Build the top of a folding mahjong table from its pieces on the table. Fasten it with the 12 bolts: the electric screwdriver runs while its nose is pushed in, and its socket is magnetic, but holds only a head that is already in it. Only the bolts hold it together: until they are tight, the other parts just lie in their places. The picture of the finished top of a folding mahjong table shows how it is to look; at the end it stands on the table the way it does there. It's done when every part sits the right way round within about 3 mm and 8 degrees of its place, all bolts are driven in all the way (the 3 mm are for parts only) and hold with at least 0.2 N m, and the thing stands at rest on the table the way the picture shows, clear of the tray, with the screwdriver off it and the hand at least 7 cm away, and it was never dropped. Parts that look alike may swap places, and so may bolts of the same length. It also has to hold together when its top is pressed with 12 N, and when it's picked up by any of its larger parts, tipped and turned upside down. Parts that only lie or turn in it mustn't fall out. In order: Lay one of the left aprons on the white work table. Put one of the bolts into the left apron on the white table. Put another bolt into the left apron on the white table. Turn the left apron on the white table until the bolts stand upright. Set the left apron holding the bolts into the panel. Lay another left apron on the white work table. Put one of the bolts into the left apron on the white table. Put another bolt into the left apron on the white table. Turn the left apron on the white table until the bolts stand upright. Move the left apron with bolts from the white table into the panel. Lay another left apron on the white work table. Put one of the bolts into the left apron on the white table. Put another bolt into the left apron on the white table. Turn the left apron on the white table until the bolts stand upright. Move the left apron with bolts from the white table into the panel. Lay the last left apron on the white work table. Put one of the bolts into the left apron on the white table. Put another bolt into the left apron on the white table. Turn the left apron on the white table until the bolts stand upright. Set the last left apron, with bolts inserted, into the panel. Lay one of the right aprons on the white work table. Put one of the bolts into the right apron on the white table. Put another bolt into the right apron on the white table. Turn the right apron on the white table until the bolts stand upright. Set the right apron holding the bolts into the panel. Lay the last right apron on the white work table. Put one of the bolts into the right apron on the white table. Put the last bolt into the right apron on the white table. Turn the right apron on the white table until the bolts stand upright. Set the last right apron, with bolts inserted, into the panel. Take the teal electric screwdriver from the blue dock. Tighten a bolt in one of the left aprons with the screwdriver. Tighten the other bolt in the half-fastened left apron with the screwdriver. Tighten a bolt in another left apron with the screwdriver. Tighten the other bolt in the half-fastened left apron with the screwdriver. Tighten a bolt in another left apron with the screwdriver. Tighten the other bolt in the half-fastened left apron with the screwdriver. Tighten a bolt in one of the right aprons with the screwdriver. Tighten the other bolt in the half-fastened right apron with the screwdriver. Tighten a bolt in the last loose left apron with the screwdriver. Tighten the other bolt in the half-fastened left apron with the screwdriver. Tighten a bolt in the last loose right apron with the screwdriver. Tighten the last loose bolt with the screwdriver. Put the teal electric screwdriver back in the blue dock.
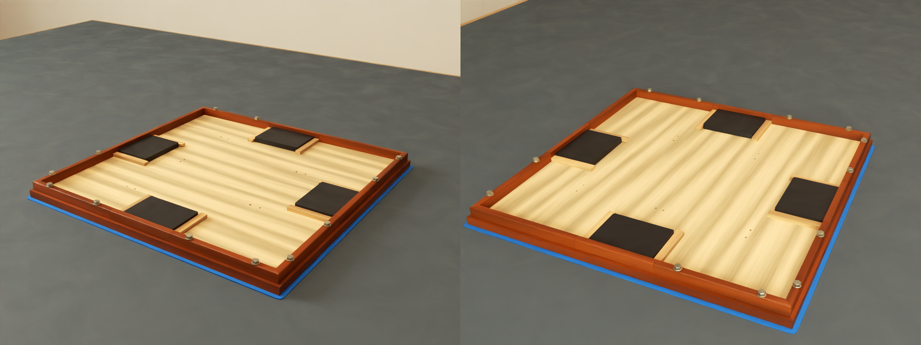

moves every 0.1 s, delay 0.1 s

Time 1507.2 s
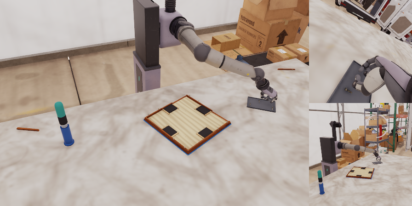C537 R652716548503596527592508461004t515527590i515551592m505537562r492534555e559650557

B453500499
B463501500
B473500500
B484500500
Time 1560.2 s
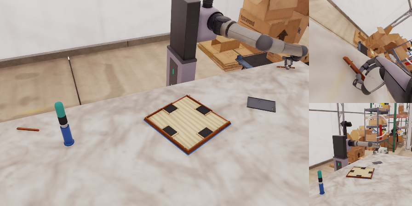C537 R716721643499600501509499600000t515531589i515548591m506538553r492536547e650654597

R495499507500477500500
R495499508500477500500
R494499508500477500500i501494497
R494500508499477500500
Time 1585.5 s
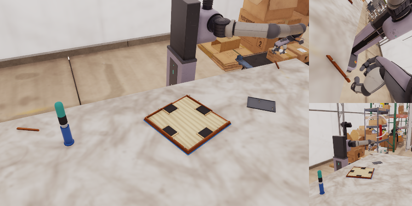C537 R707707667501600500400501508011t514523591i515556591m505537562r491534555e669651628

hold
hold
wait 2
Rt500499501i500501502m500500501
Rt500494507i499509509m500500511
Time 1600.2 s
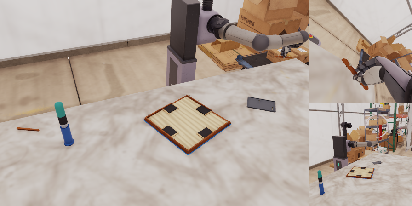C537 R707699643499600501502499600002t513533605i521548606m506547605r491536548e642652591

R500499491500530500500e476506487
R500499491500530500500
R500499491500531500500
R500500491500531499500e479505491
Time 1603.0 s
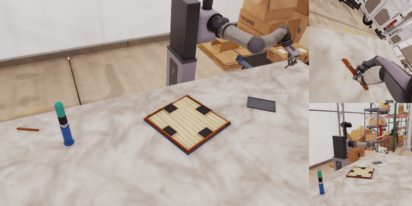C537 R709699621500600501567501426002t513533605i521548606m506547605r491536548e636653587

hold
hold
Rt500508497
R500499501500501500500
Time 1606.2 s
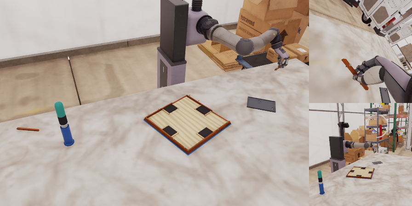C537 R691700614499600501566501425002t513533605i521547606m506547605r491536548e619653580

B496500500
B494500500
B493500500
B492499500
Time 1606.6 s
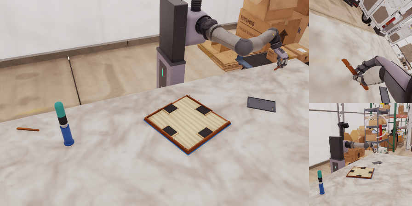C537 R690700614499600501566501425002t513533605i521547606m506547605r491536548e617653580

B492499500
B491500500
B490500500
B489500500
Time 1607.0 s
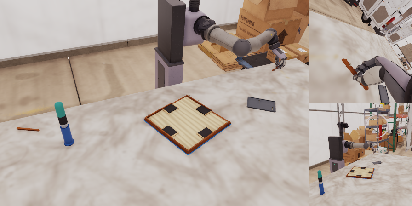C537 R687700612499600501566501425002t513533605i521547606m506547605r491536548e614653578

B489500500
B489500500
B489500500
B490500500
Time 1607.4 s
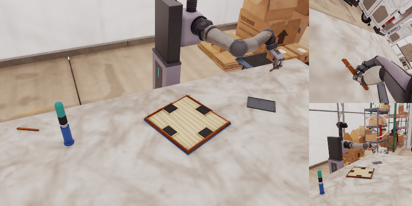C537 R682699610499600501566501425002t513533605i521547606m506547605r491536548e610653577

B490500500
B490500500
B491500500
Rt500508498 B492500500
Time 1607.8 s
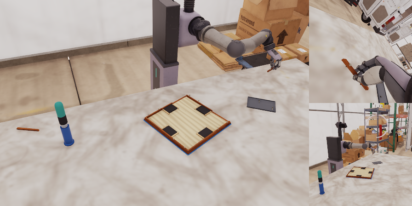C537 R678699609499600501566501425002t513533605i521547606m506547605r491536548e606653575

B492500500
B493500500
B495500500
B496500500
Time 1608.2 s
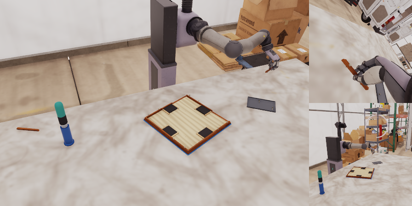C537 R675699607500600501566501425002t513533605i521547606m506547605r491536548e602653574

hold
B498500500
hold
Rt501508497
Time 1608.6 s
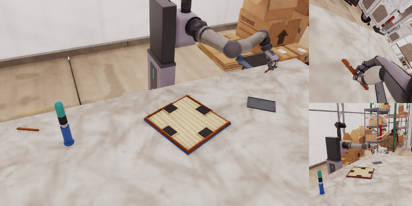C537 R674699607499600501566501425002t513533605i521547606m506547605r491536548e602653573

B498500500
B496500500
B495500500
B494500500
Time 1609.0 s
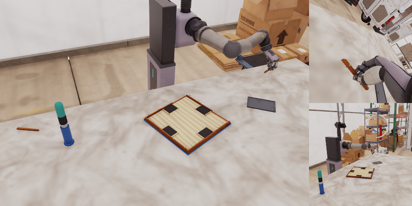C537 R673700607499600501566501425002t513533605i521547606m506547605r491536548e601653573

B492500500
B491500500
B491500500
B491500500
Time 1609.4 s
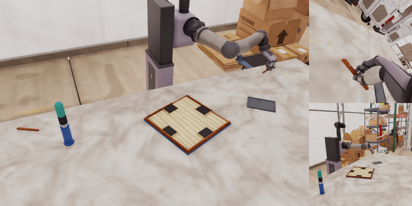C537 R670699605499600501566501425002t513533605i521547606m506547605r491536548e597653571

B490500500
B489500500
B489500500
B489500500
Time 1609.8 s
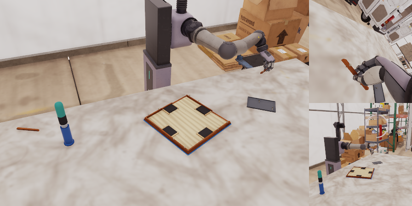C537 R667700604499600501566501425002t513533605i521547606m506547605r491536548e594653570

B489500500
B490500500
B490500500
B491500500
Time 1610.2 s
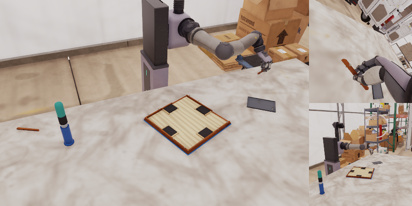C537 R662699602500600501566501425002t513533605i521547606m506547605r491536548e589653568

B491500500
B492500499
B493500500
B494500500
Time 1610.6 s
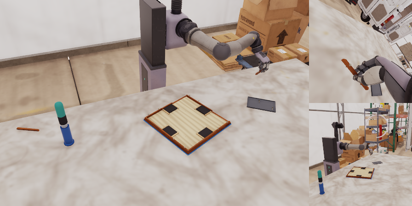C537 R659699601499600501566501425002t513533605i521547606m506547605r491536548e586653567

B495500500
B497500500
B498500500
hold
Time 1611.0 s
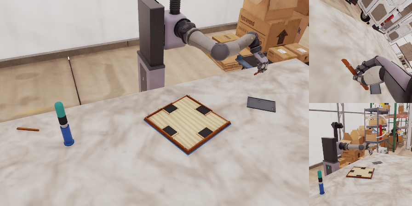C537 R657699600500600501566501425002t513533605i521547606m506547605r491536548e584653566

hold
B498500500
B497500500
B495499500
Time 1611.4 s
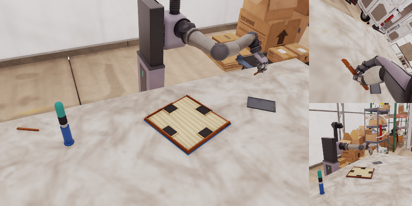C537 R656700600499600501566501425002t513533605i521547606m506547605r491536548e584653566

B494499500
Rt502508498 B493500500
B493500500
Ri499496498 B492500500
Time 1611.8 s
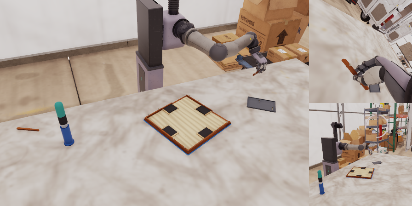C537 R654700599499600501566501425002t513533605i521547606m506547605r491536548e581653565

B490500500
Rt501508497 B489500500
B489500500
B490500500
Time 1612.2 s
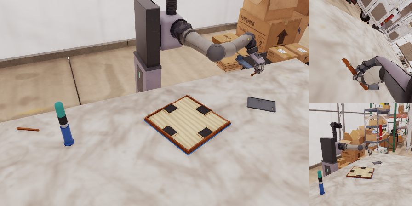C537 R651699597499600501566501425002t513533605i521547605m506547605r491536548e578653564

B490500500
B489500500
B489500500
B490500500
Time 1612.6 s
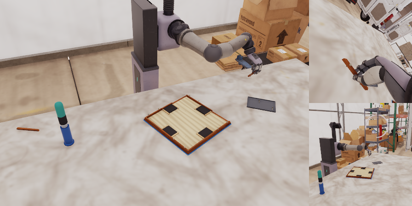C537 R647700596499600501566501425002t513533605i521547605m506547605r491536548e574653562

B490500500
B491500500
B492500500
Rt500508498 B493500500
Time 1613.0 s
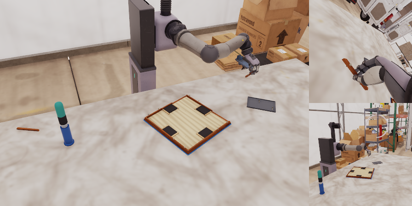C537 R642699594499600501566501425002t513533605i521547605m506547605r491536548e570653561

B493500500
B495500500
B496500500
hold
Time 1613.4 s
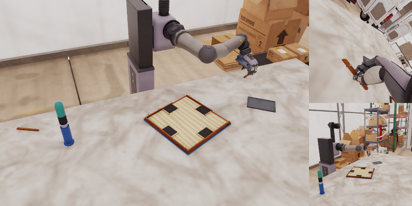C537 R640699593500600501566501425002t513533605i520547605m506547605r491536548e567653559

hold
B499500500
B498500500
B497500500
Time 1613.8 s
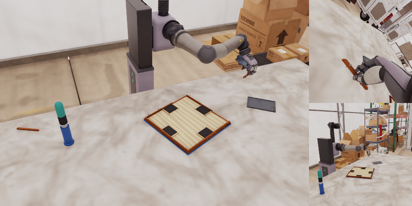C537 R639699593499600501566501425002t513533605i520547605m506547605r491536548e567653559

Rt501509497i499497499 B496500500
B495500500
B494500500
Ri499496499 B492500500
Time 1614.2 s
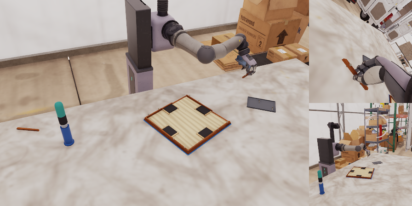C537 R638699592499600501566501425002t513533605i520548605m506547605r491536548e565653558

B491500500
B491500500
B491500500
B490500500
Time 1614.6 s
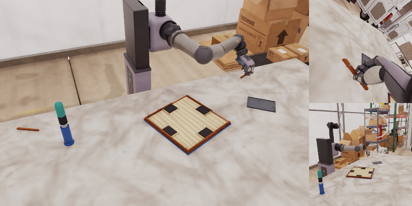C537 R635699591500600501566501425002t513533605i520548606m506547605r491536548e562653557

B489500500
B489500500
B489500500
B489500500
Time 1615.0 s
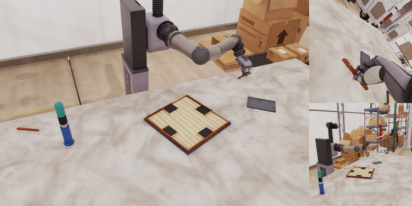C537 R630699589499600501566501425002t513533605i520548606m506547605r491536548e557653555

B489500500
B490500500
B491500500
B492500500
